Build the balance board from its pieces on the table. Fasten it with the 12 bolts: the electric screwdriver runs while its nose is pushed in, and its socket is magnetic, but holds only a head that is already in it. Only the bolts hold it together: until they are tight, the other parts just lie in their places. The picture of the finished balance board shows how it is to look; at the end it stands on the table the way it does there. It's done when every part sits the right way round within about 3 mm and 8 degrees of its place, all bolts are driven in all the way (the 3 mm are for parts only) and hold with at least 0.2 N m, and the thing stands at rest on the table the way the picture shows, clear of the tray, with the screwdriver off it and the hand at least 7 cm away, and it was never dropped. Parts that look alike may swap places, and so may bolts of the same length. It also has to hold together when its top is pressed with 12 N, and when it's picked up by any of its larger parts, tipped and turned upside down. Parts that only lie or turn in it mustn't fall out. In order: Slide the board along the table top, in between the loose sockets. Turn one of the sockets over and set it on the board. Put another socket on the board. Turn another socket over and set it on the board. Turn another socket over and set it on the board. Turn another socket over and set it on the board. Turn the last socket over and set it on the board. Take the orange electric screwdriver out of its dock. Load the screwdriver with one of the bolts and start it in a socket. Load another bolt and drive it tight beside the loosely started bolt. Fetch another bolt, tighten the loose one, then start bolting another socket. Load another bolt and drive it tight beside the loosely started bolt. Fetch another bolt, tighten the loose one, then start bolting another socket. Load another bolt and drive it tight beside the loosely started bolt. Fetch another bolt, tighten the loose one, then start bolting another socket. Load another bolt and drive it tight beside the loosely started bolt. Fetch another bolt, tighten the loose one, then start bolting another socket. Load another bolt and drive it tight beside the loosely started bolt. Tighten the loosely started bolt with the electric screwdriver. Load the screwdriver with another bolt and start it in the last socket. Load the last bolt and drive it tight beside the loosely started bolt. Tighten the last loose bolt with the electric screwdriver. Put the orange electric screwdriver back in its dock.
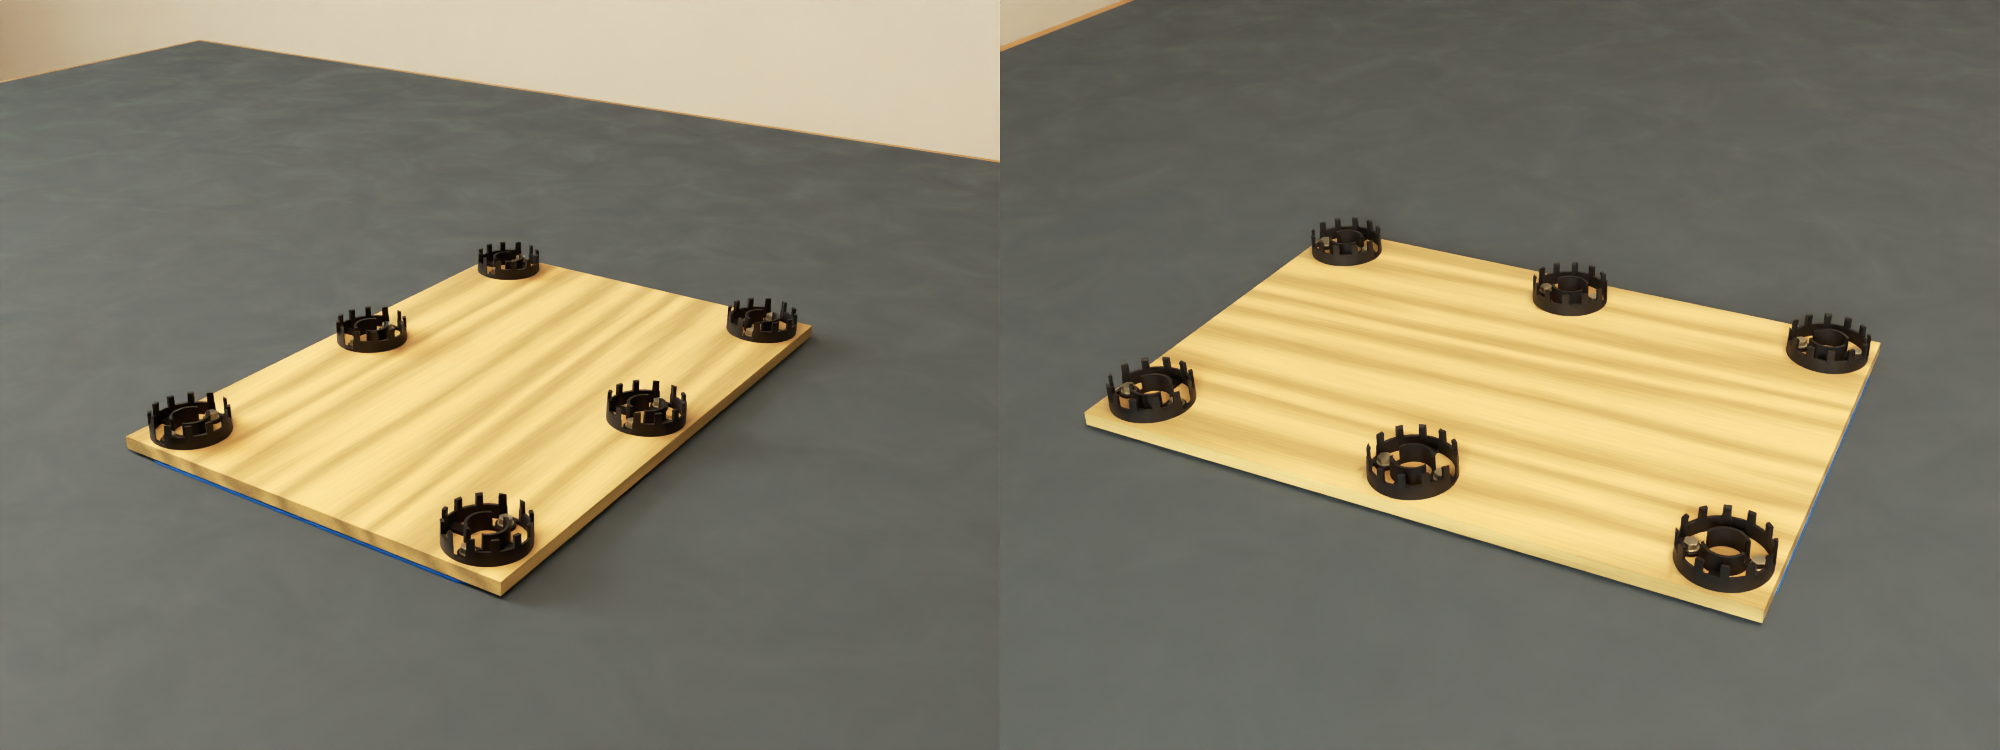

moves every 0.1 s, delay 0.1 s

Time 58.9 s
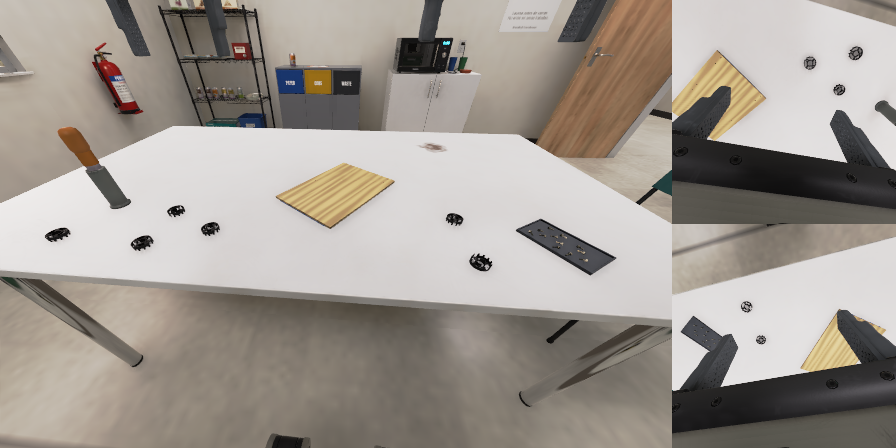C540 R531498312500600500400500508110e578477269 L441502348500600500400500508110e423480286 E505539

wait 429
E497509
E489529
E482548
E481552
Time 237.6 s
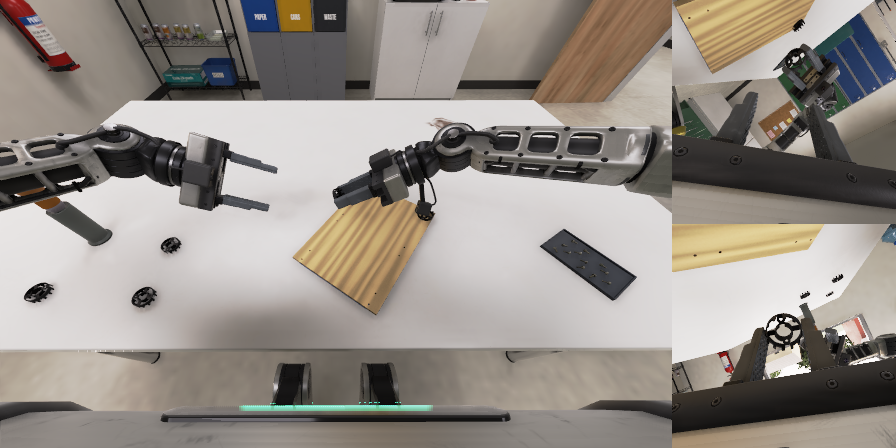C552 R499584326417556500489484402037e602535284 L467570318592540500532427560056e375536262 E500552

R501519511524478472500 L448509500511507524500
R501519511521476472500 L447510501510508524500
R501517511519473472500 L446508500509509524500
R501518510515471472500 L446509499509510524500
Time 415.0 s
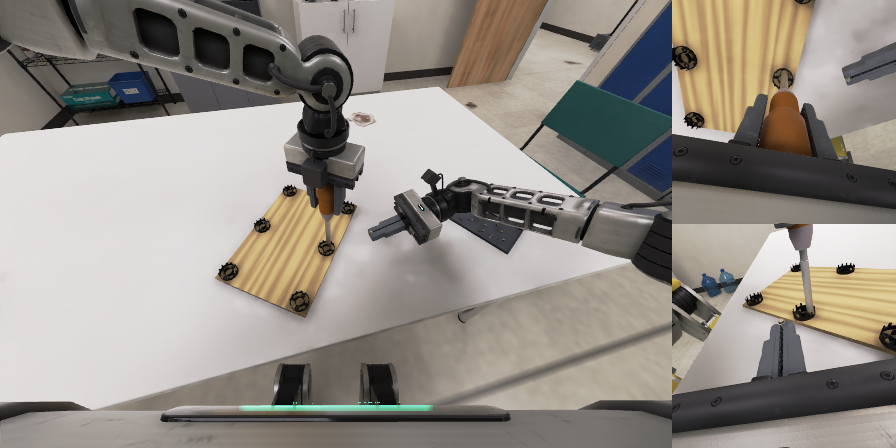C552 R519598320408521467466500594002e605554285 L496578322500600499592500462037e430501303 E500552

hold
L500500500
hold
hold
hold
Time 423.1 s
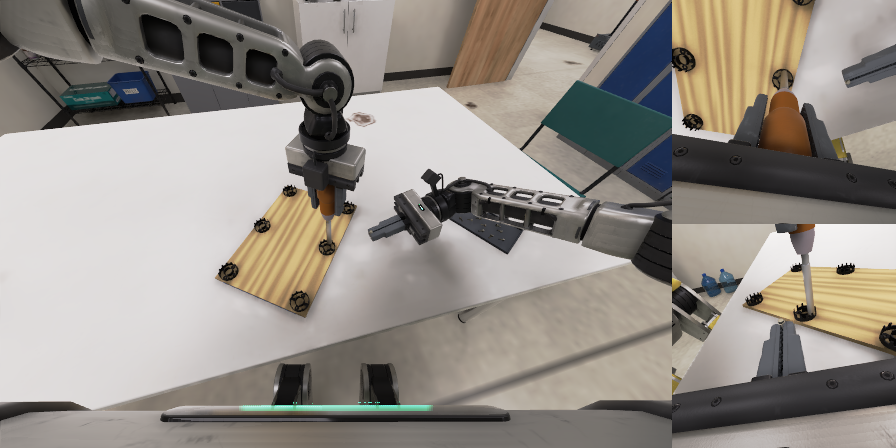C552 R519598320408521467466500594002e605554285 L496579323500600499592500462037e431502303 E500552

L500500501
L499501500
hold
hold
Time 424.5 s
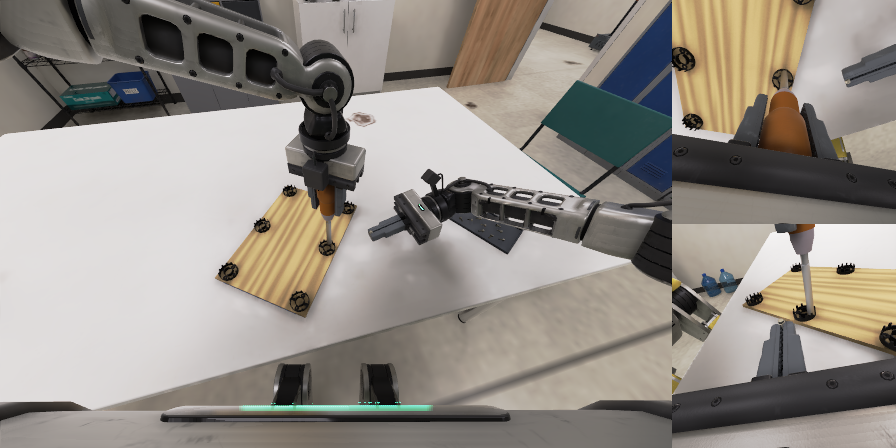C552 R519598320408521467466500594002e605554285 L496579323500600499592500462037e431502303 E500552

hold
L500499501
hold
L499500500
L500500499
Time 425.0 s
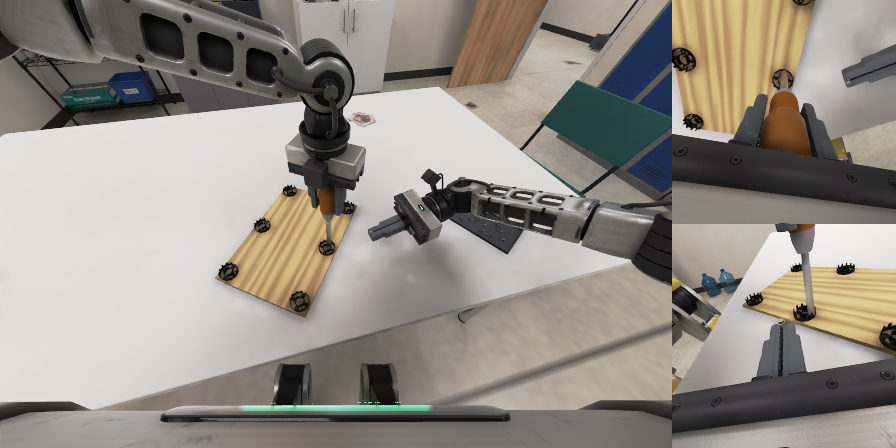C552 R519598320408521467466500594002e605554285 L496579323500600499592500462037e431502303 E500552

L502500499
L502500500
L501500502
L499500501
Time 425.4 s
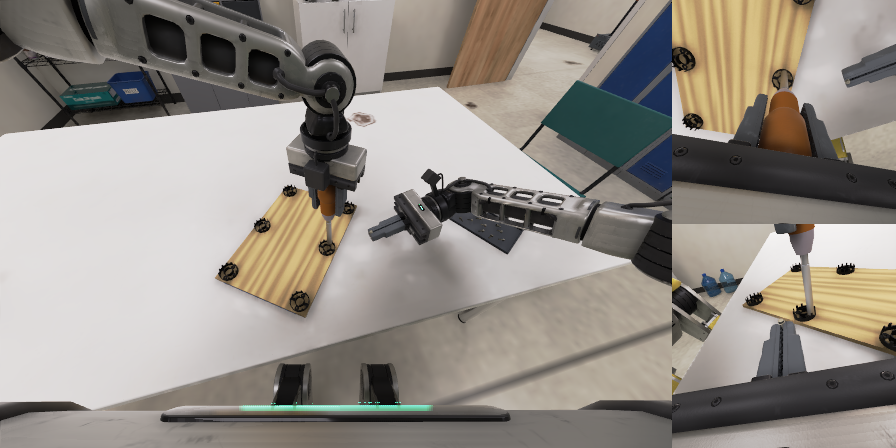C552 R519598320408521467466500594002e605554285 L496579323499600499592500462037e432502303 E500552

L499500501500500499500
L499500500
L500501499
hold
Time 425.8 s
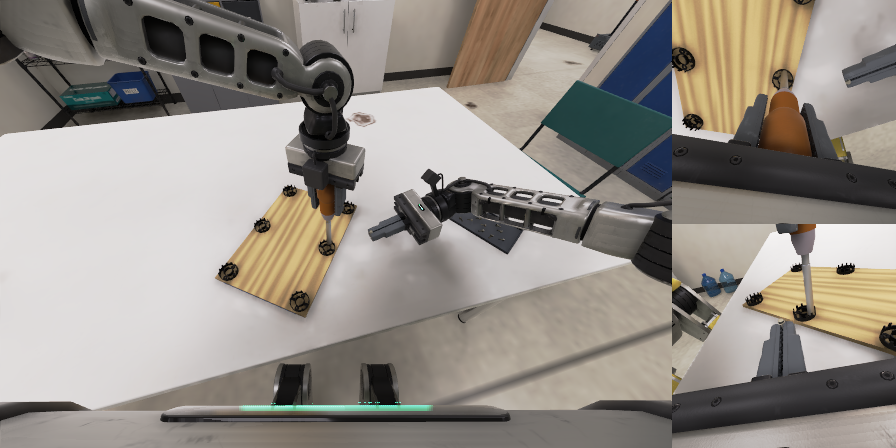C552 R519598320408521467466500594002e605554285 L496580323500600499592499462037e431502303 E500552

L501501500
hold
L500501501
hold
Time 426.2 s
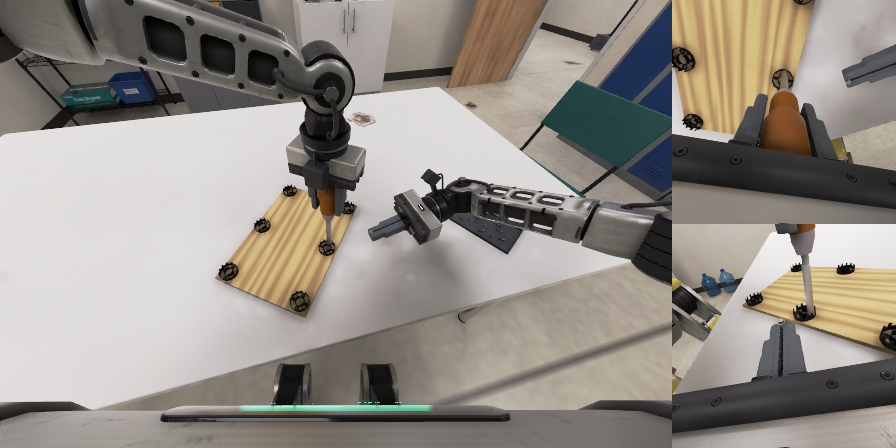C552 R519598320408521467466500594002e605554285 L496580323499600499592500462037e431502303 E500552

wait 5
L500500500
L500498500
hold
hold
hold
L500499500
hold
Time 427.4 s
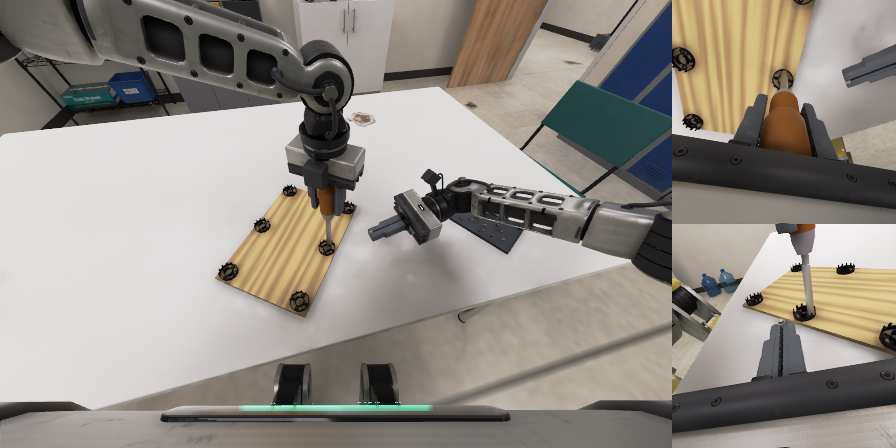C552 R519598320408521467466500594002e605554285 L496579323500600499592500462037e431502303 E500552

hold
L500500499
L501500499
hold
L501500501
L500500501
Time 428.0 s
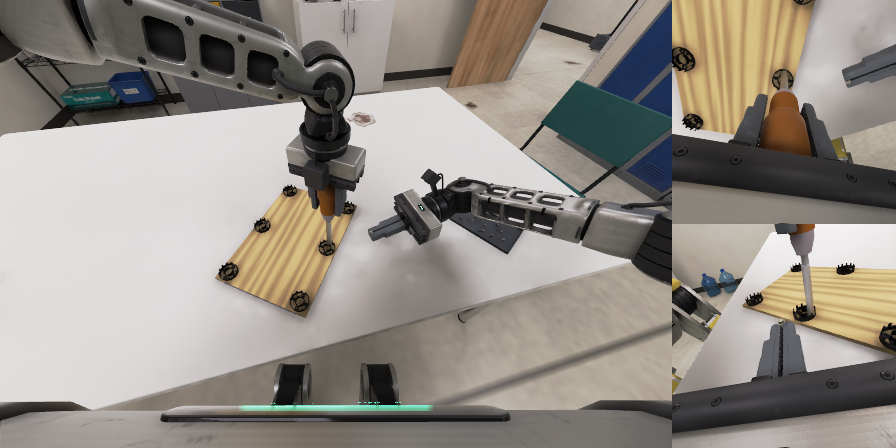C552 R519598320408521467466500594002e605554285 L496580323499600499592500462037e431502303 E500552

hold
L499501500
L500501499
hold
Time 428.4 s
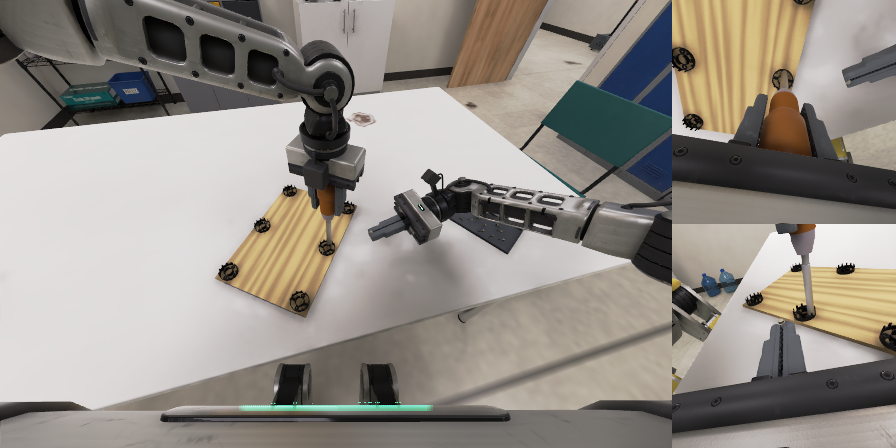C552 R519598320408521467466500594002e605554285 L496580323500600498592500462037e431502303 E500552

L501502500
hold
hold
hold
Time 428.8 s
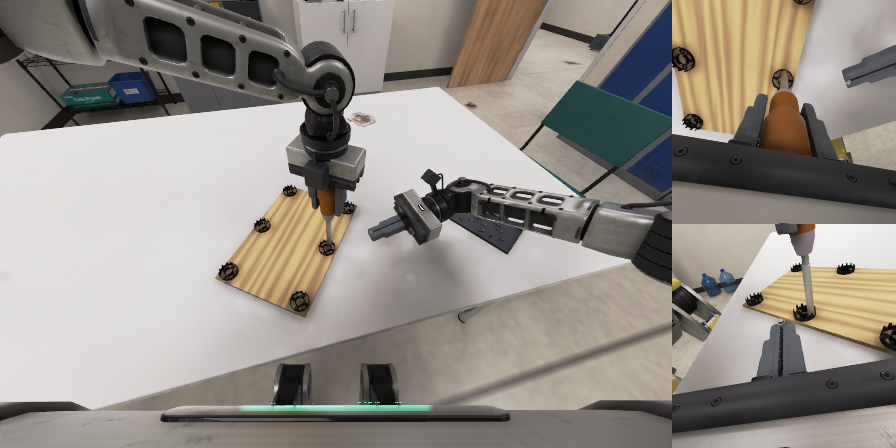C552 R519598320408521467466500594002e605554285 L496580323499600499592500462037e431502303 E500552

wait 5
L500503500
L500504499
L500505499e501499500
L500505500
L500505500
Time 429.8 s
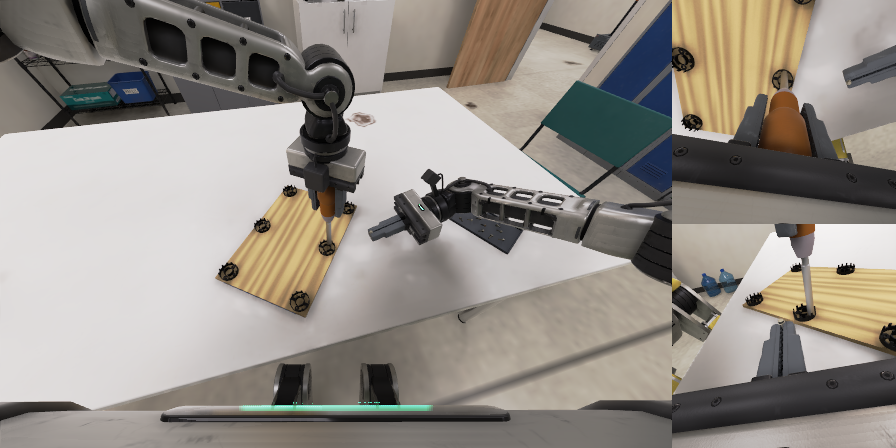C552 R519598320408521467466500594002e605554285 L496580323499600499592500462037e431502303 E500552

hold
hold
hold
L500505499
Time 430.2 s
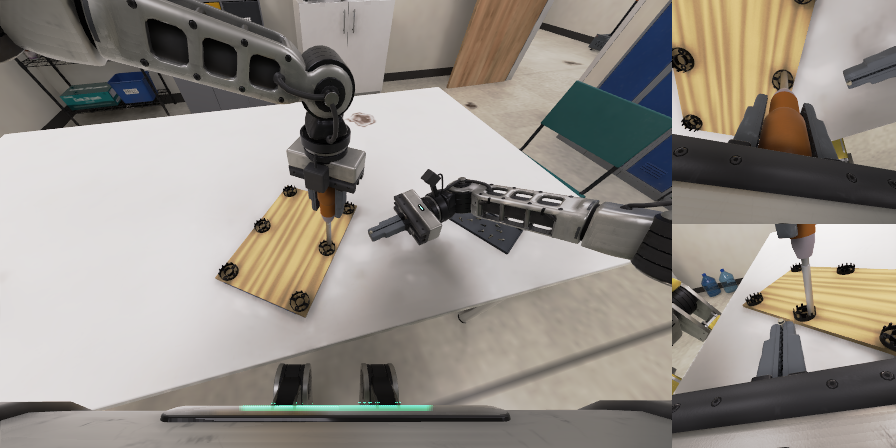C552 R519598320408521467466500594002e605554285 L496581323499600499592500462037e432502303 E500552

hold
L500502500
L500499500
hold
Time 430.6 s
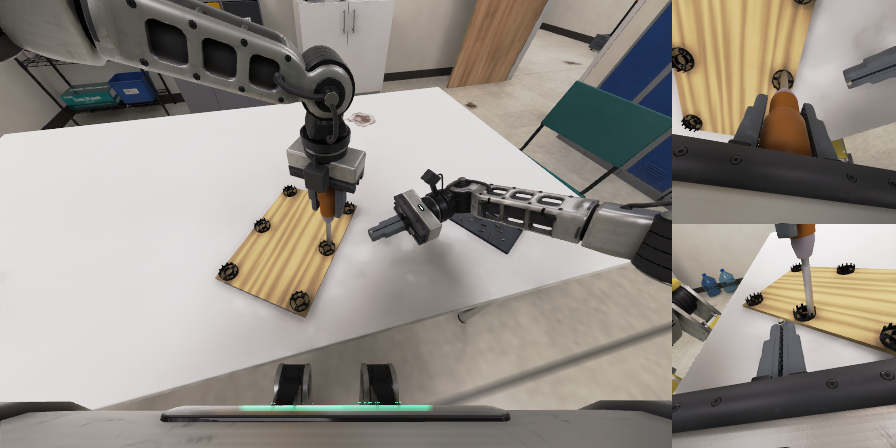C552 R519598320408521467466500594002e605554285 L496580323499600499592500462037e432502303 E500552

L500499499
L500478500
L499453500
L499456500
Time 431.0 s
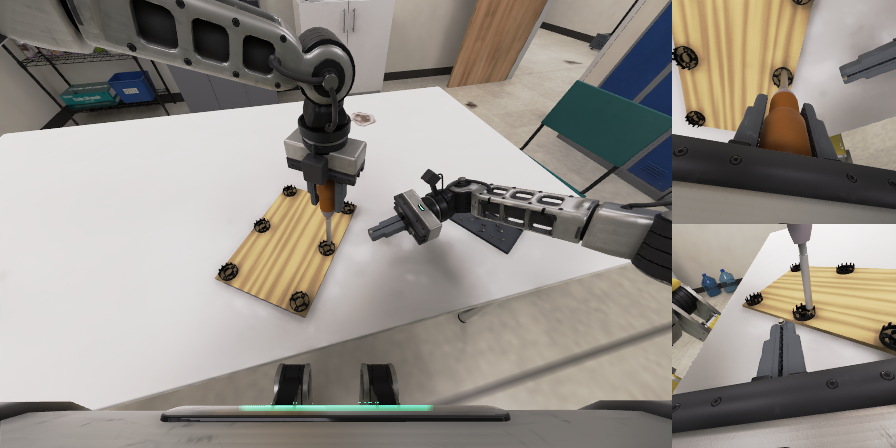C552 R519598320408521467466500594002e605554285 L496570322500600499592500462037e430497301 E500552

L500480500
hold
hold
L500499499
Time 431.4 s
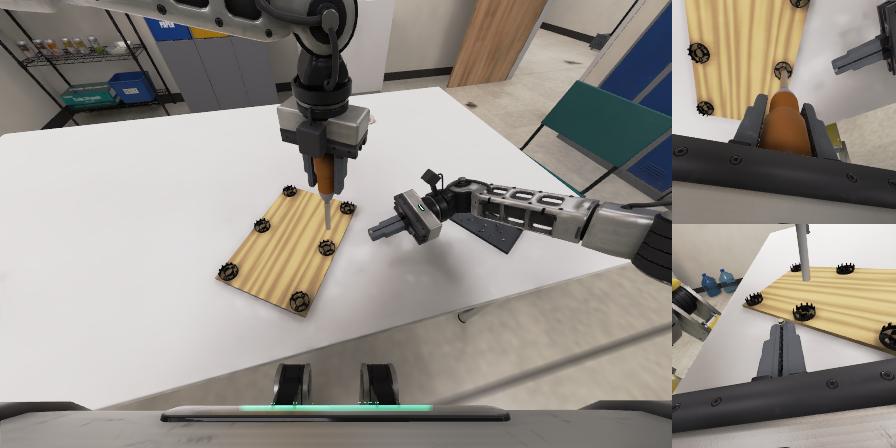C552 R519598320408521467466500594002e605554285 L496565322500600499592500462037e429496300 E500552

hold
hold
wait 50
L503498500500504500500
L508495500500508500500
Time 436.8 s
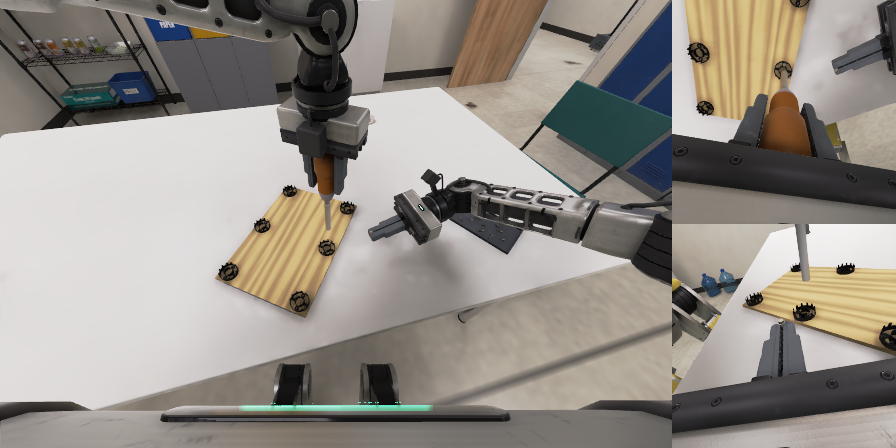C552 R519598320408521467466500594002e605554285 L496565322500600499592500462037e429496300 E500552

L515493499500514500500
L521491498500521500500
L528490496500527500500
L533490495500529500500
